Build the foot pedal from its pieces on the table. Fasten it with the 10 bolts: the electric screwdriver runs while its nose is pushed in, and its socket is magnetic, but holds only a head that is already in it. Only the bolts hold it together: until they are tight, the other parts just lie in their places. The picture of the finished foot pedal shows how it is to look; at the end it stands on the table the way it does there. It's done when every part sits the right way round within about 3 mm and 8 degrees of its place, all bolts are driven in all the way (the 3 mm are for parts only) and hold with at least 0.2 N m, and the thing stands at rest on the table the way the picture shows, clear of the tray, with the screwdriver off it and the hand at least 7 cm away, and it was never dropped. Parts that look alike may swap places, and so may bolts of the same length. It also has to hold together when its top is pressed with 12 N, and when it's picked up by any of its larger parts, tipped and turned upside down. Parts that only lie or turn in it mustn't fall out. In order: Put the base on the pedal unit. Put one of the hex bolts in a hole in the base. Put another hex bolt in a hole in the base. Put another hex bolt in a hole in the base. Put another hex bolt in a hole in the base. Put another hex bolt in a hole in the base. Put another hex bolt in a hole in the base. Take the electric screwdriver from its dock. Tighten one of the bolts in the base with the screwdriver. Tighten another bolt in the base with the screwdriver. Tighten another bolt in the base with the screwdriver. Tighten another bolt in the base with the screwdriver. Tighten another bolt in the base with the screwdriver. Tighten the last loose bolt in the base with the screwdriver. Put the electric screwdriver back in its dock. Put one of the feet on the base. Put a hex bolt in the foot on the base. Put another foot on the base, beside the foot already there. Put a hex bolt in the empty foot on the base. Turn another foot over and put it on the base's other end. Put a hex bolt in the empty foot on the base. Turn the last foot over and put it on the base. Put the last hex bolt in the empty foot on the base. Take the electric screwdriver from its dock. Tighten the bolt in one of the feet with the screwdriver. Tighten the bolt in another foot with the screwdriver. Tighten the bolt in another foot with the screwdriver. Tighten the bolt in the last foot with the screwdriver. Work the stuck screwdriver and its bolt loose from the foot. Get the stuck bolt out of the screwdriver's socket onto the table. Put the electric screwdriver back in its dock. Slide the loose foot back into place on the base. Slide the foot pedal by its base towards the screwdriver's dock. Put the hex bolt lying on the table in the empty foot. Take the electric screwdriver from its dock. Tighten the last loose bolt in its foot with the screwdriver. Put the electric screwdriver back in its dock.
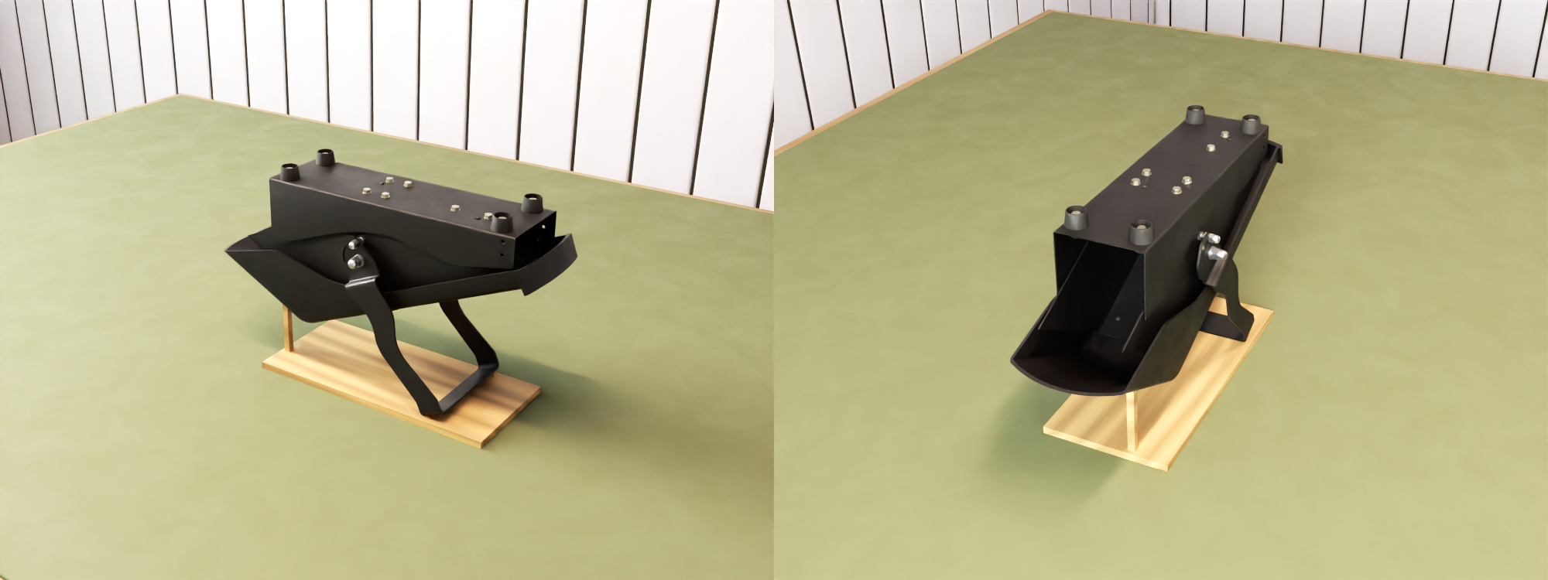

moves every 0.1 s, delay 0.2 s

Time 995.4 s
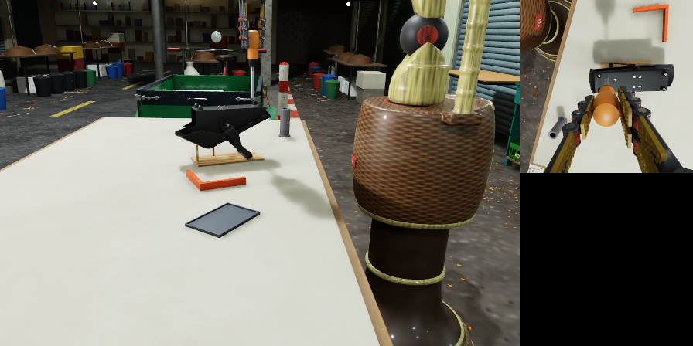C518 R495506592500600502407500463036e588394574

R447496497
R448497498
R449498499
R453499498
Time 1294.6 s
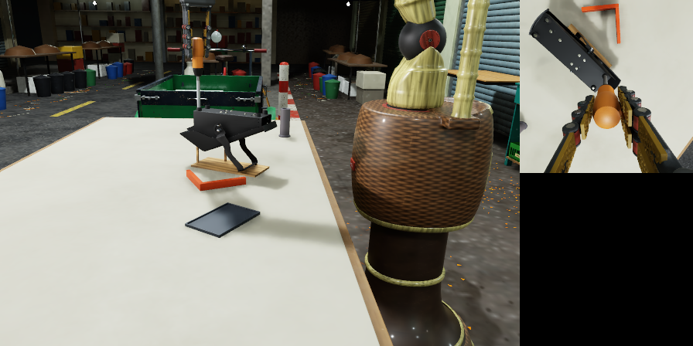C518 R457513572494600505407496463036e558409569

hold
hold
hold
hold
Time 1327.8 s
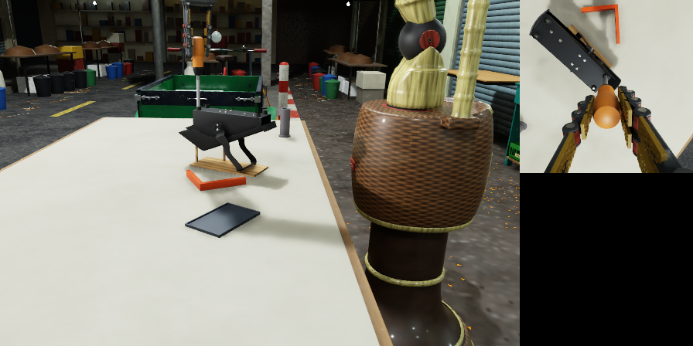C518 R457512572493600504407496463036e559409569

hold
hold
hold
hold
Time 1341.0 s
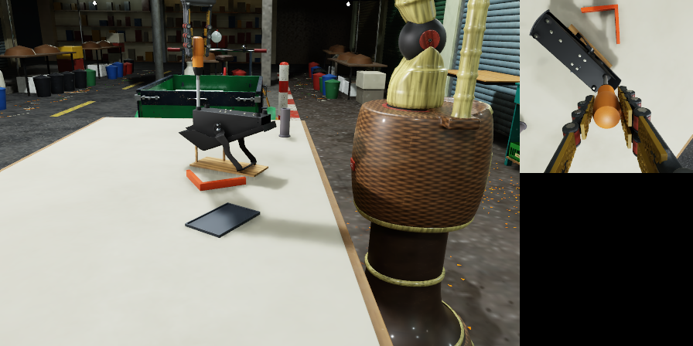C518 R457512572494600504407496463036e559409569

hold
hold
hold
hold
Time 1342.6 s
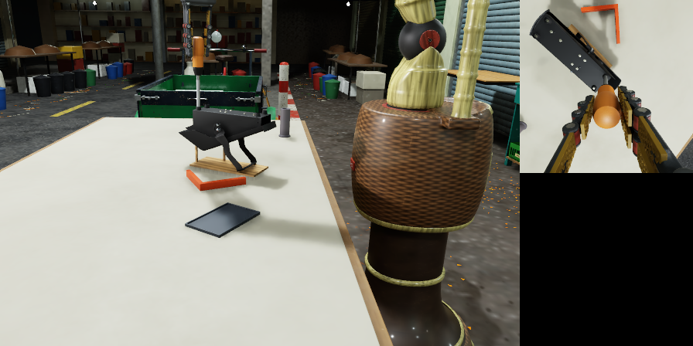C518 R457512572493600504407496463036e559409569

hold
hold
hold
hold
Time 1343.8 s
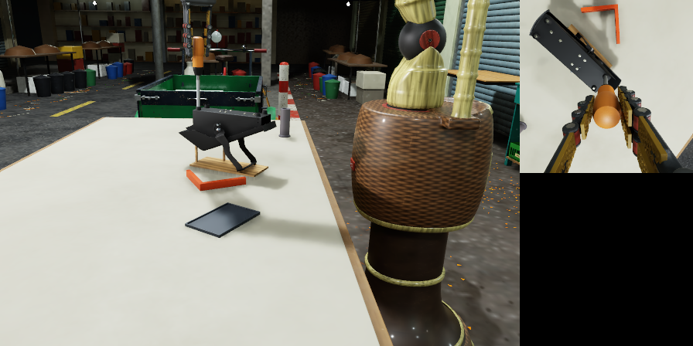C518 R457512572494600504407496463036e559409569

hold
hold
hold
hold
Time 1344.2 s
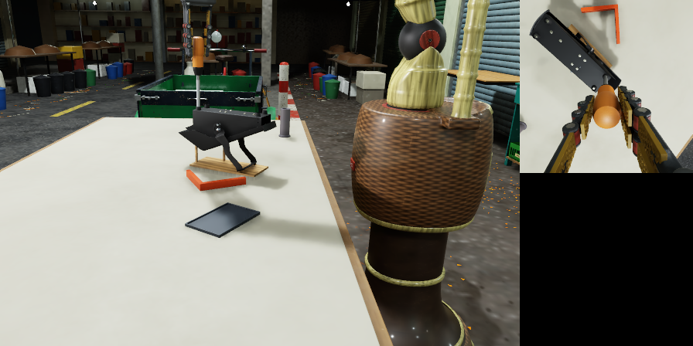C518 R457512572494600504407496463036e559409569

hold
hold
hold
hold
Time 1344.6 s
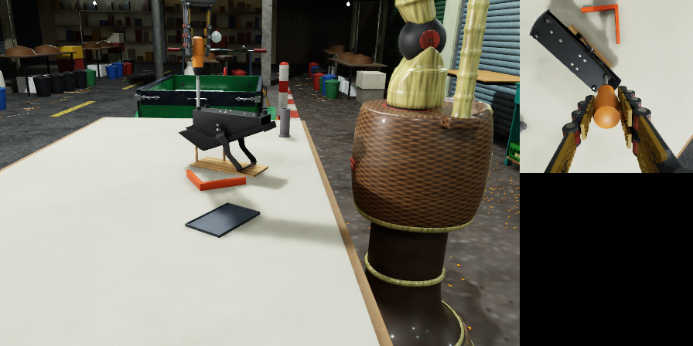C518 R457512572494600504407496463036e559409569

hold
hold
hold
hold
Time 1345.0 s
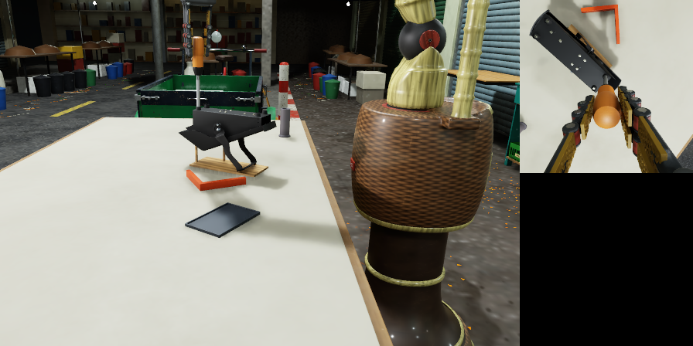C518 R457512572494600504407496463036e559409569

hold
hold
hold
hold
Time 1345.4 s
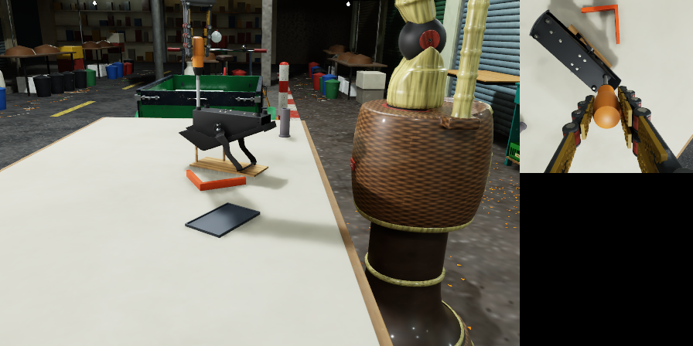C518 R457512572493600504407496463036e559409569

hold
hold
hold
hold
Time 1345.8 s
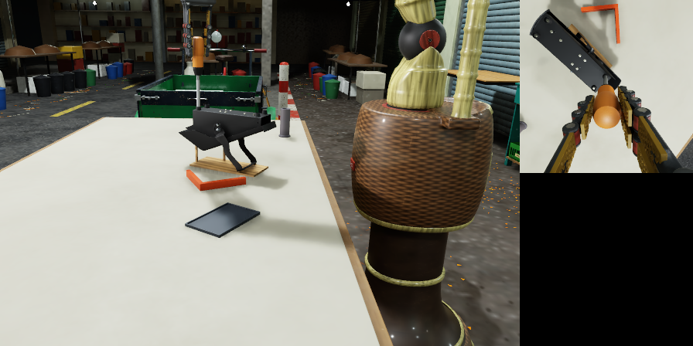C518 R457512572494600505407496463036e559409569

hold
hold
hold
hold
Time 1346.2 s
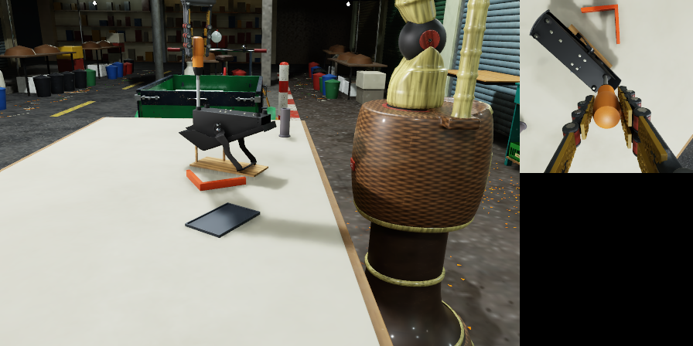C518 R457512572494600504407496463036e559409569

hold
hold
hold
hold
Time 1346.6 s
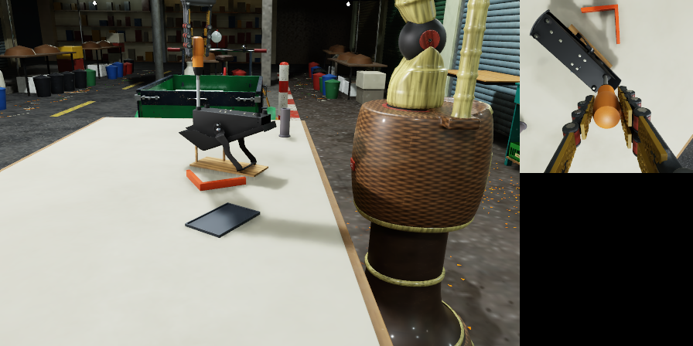C518 R457512572494600504407496463036e559409569

hold
hold
hold
hold
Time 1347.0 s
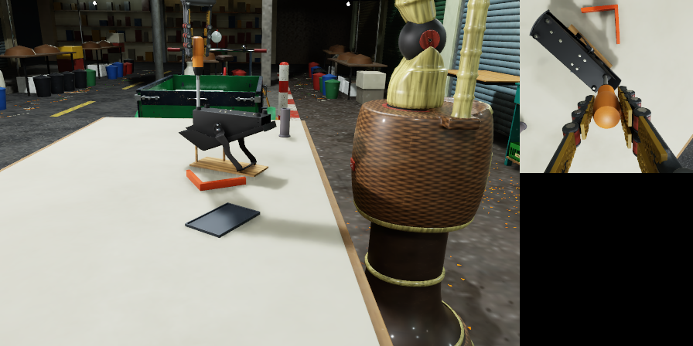C518 R457512572494600504407496463036e559409569

hold
hold
hold
hold
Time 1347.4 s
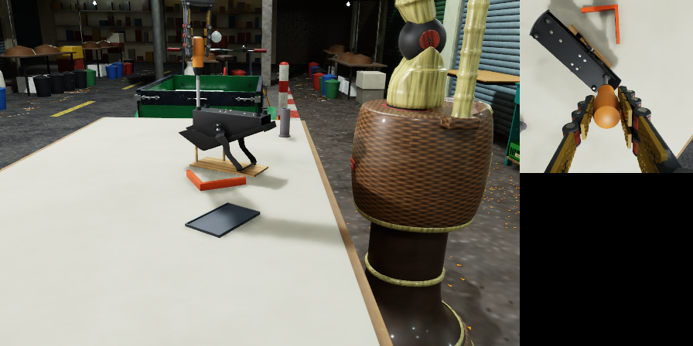C518 R457512572494600504407496463036e559409569

hold
hold
hold
hold
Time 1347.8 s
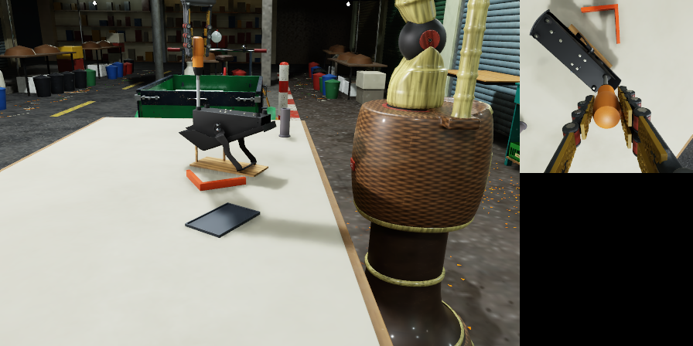C518 R457512572494600504407496463036e559409569

hold
hold
hold
hold
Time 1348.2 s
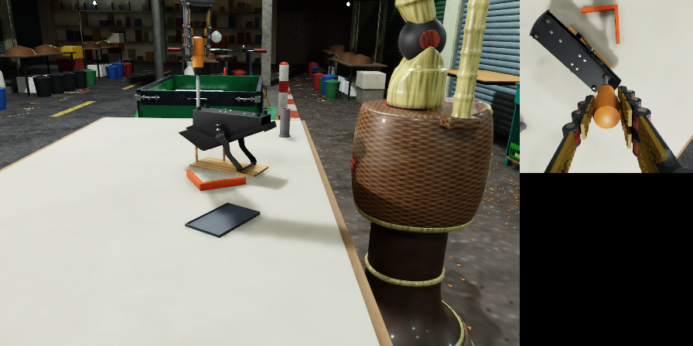C518 R457512572494600504407496463036e559409569

hold
hold
hold
hold
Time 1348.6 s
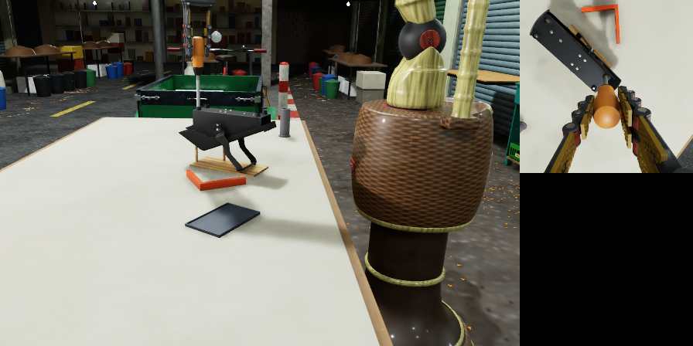C518 R457512572494600504407496463036e559409569

hold
hold
hold
hold
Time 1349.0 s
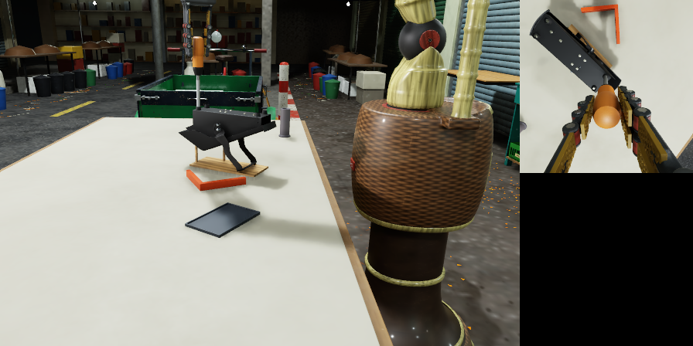C518 R457512572494600504407496463036e559409569

hold
hold
hold
hold
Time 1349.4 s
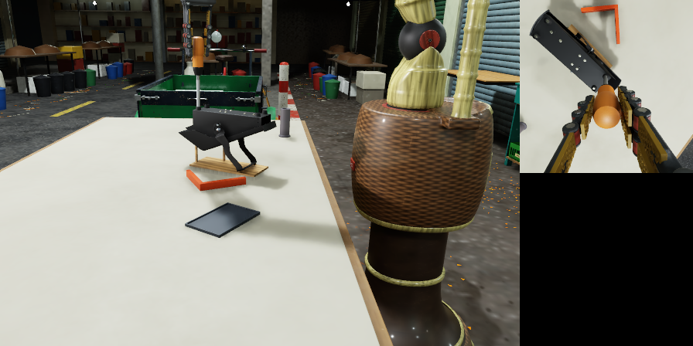C518 R457512572494600504407496463036e559409569

hold
hold
hold
hold
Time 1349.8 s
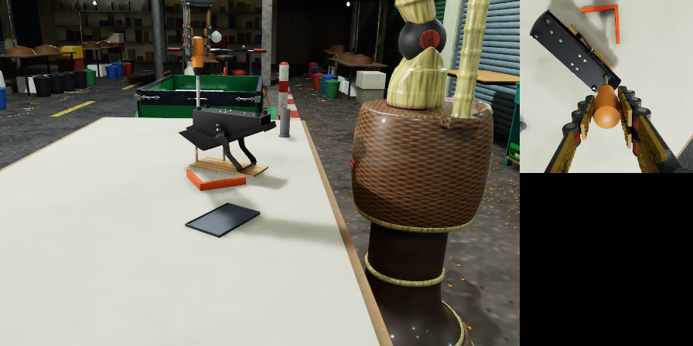C518 R457512572494600504407496463036e559409569

hold
hold
hold
hold
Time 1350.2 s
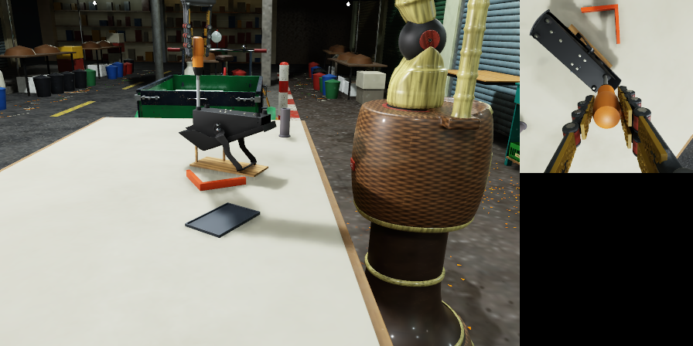C518 R457512572494600504407496463036e559409569

hold
hold
hold
hold
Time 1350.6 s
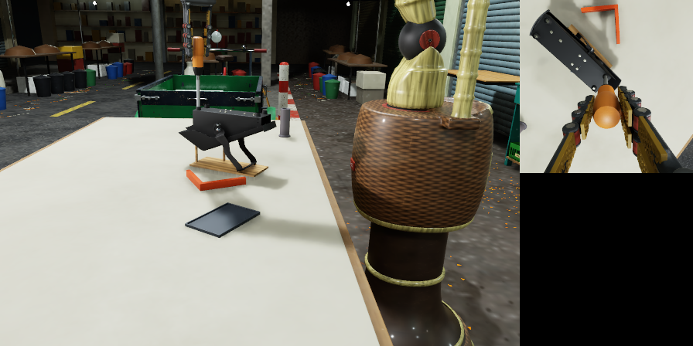C518 R457512572494600504407496463036e559409569

hold
hold
hold
hold
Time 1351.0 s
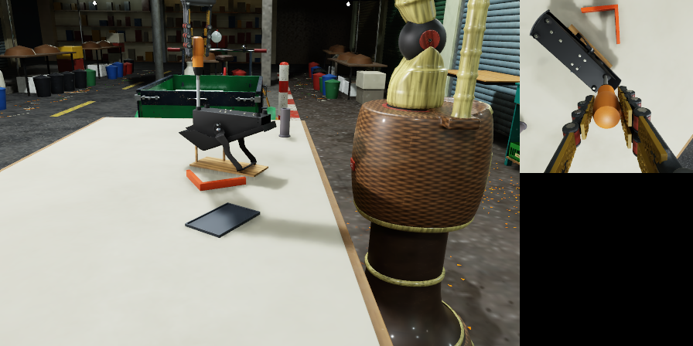C518 R457512572494600504407496463036e559409569

hold
hold
hold
hold
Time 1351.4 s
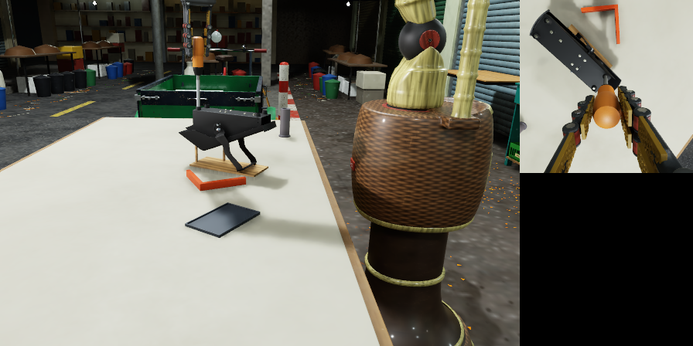C518 R457512572494600504407496463036e559409569

hold
hold
hold
hold
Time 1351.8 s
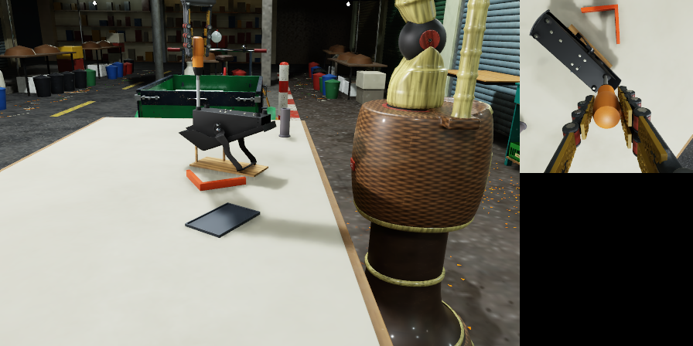C518 R457512572494600504407496463036e559409569

hold
hold
hold
hold
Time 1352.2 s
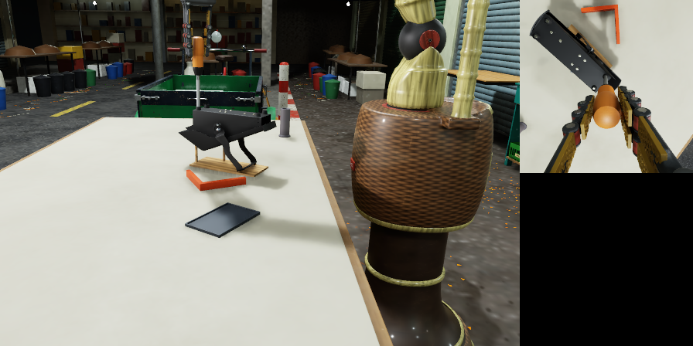C518 R457512572494600504407496463036e559409569

hold
hold
hold
hold
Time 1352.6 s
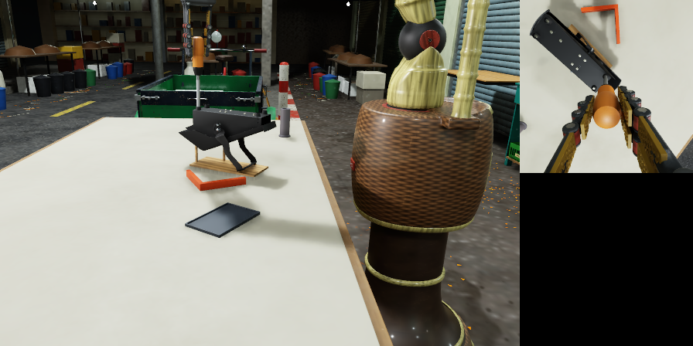C518 R457512572494600504407496463036e559409569

hold
hold
hold
hold
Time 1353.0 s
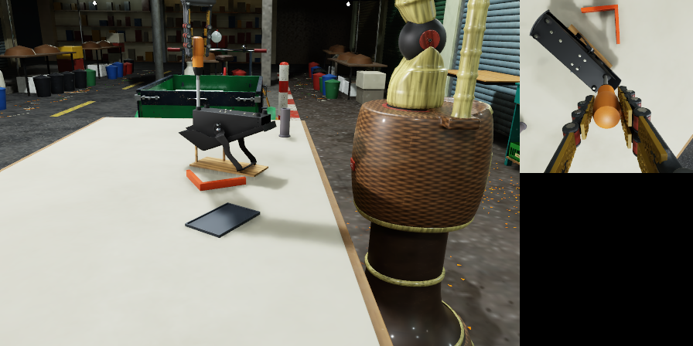C518 R457512572494600504407496463036e559409569

hold
hold
hold
hold
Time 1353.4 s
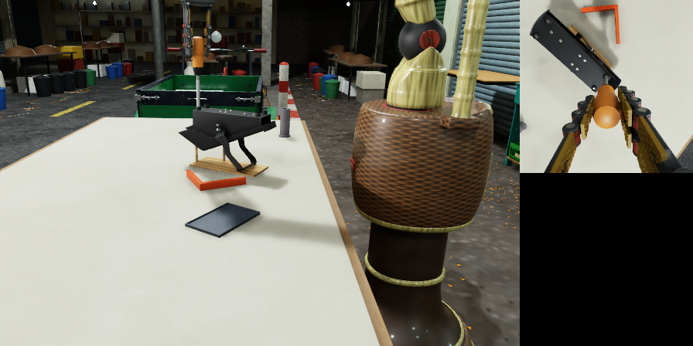C518 R457512572494600504407496463036e559409569

hold
hold
hold
hold
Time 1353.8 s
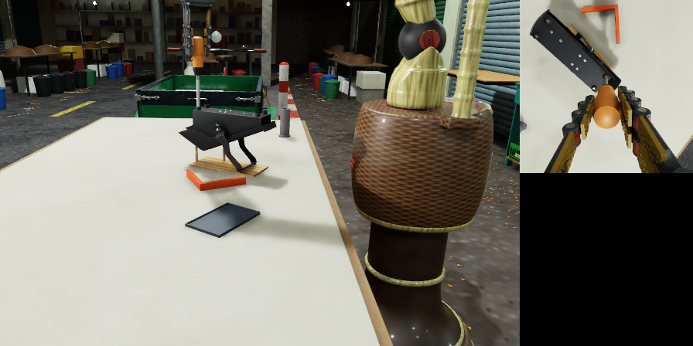C518 R457512572494600504407496463036e559409569

hold
hold
hold
hold
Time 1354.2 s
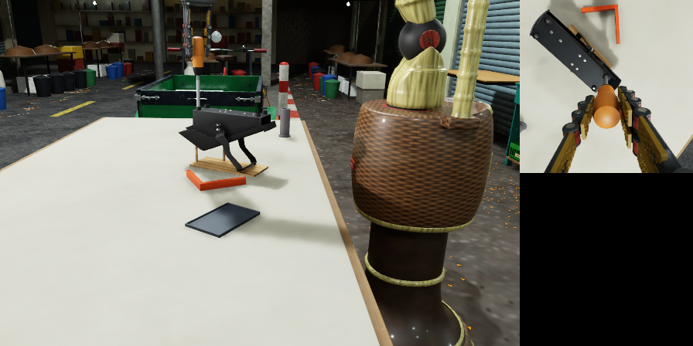C518 R457512572494600504407496463036e559409569

hold
hold
hold
hold
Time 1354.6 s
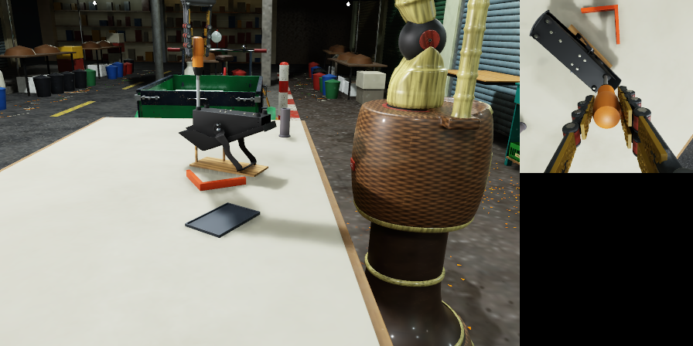C518 R457512572494600504407496463036e559409569

hold
hold
hold
hold
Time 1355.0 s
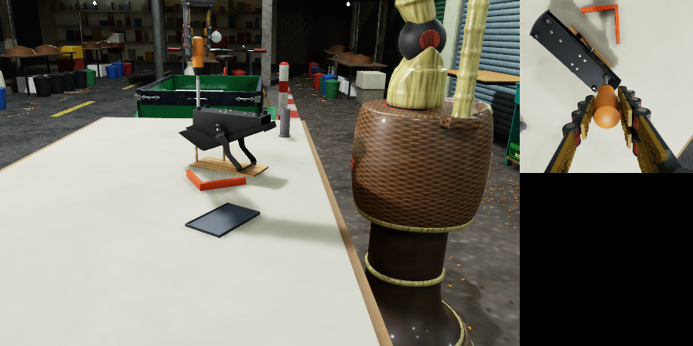C518 R457512572494600504407496463036e559409569

hold
hold
hold
hold
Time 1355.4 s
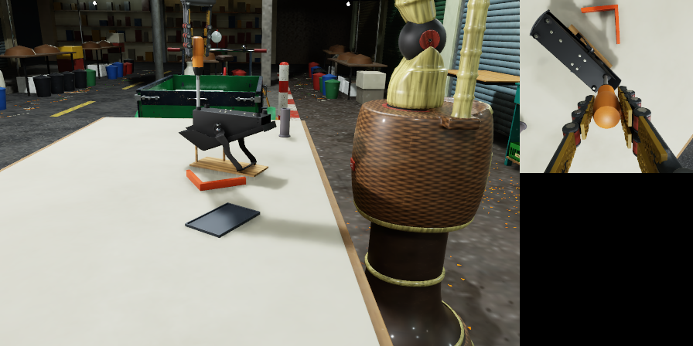C518 R457512572494600504407496463036e559409569

hold
hold
hold
hold
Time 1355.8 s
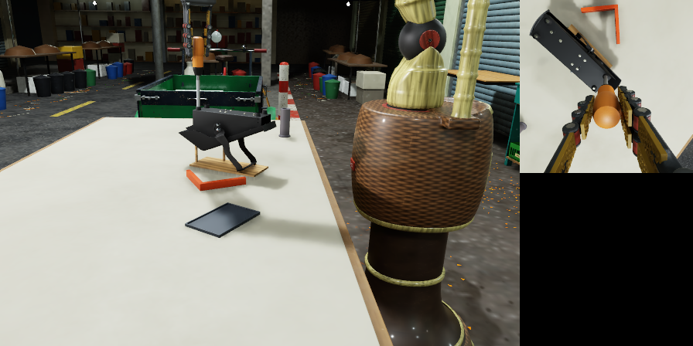C518 R457512572494600504407496463036e559409569

hold
hold
hold
hold
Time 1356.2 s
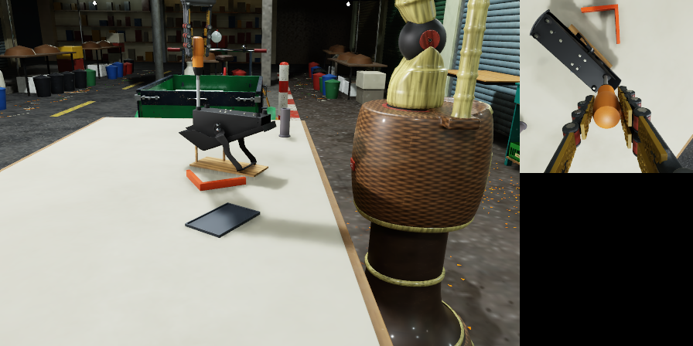C518 R457512572494600505407496463036e559409569

hold
hold
hold
hold
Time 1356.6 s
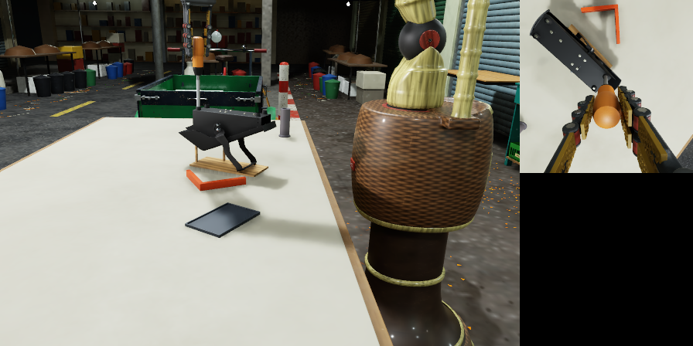C518 R457512572494600504407496463036e559409569

hold
hold
hold
hold
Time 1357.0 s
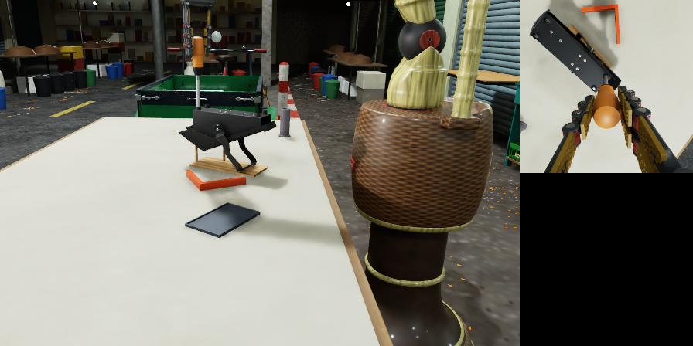C518 R457512572494600504407496463036e559409569

hold
hold
hold
hold
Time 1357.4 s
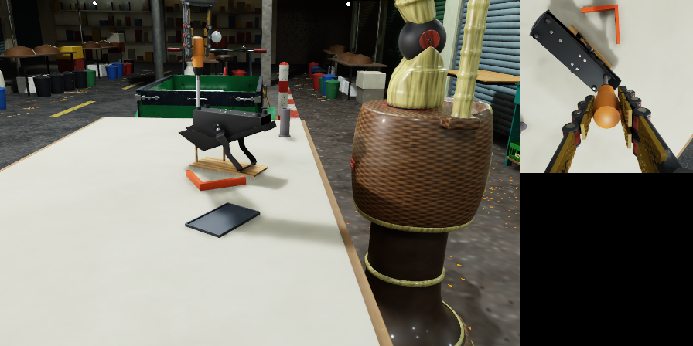C518 R457512572494600504407496463036e559409569

hold
hold
hold
hold
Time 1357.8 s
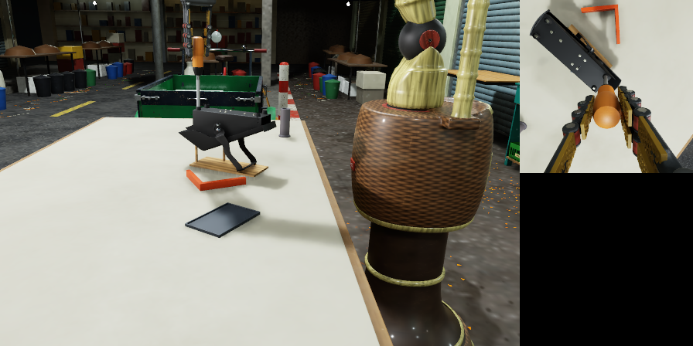C518 R457512572494600504407496463036e559409569

hold
hold
hold
hold
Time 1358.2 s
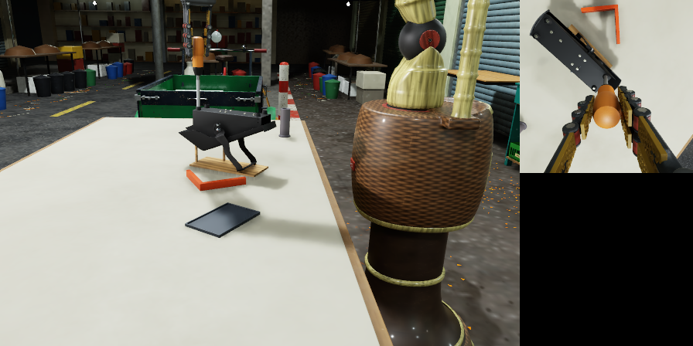C518 R457512572494600504407496463036e559409569

hold
hold
hold
hold
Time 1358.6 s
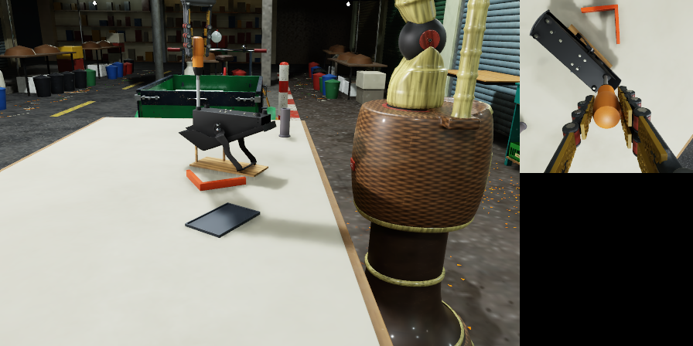C518 R457512572494600504407496463036e559409569

hold
hold
hold
hold
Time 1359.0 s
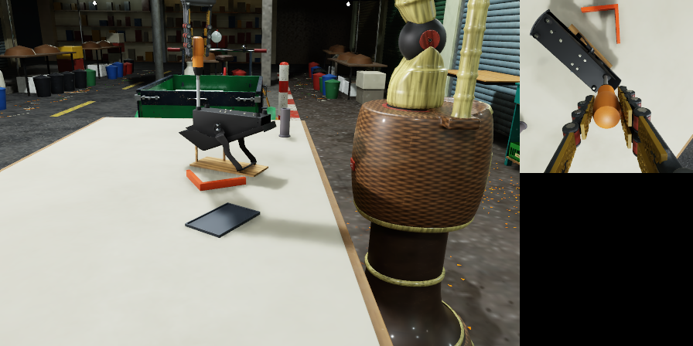C518 R457512572494600505407496463036e559409569

hold
hold
hold
hold
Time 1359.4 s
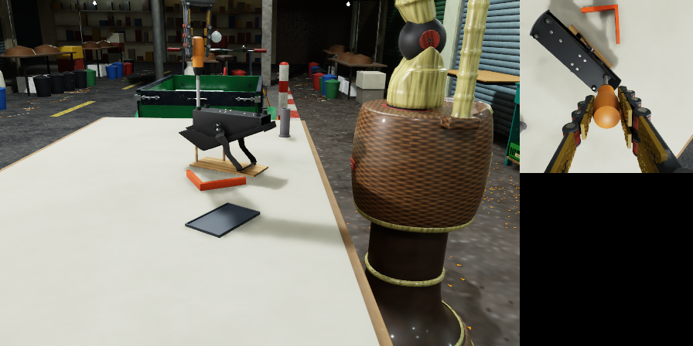C518 R457512572494600504407496463036e559409569

hold
hold
hold
hold
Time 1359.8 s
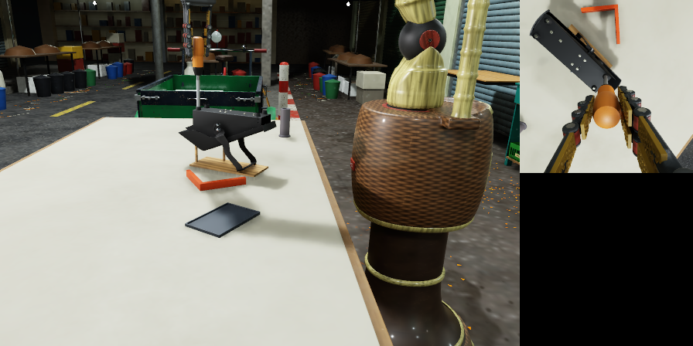C518 R457512572494600504407496463036e559409569

hold
hold
hold
hold
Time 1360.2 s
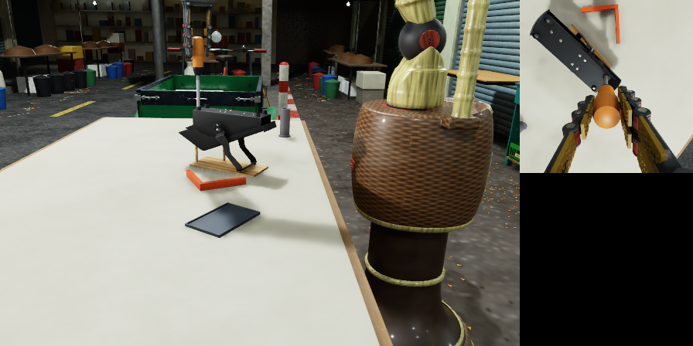C518 R457512572494600504407496463036e559409569

hold
hold
hold
hold
